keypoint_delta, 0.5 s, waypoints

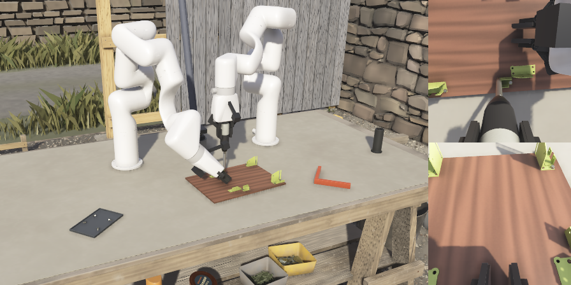R 41 729 1544, 65 70 30, 42 0 -91, 16. L 45 587 1646, 0 100 0, -91 0 -42, 34. Camera 765, 0 36 93, 100 -1 0

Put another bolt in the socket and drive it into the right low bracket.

R499504501499502500498502500 L500491500513501507487501495
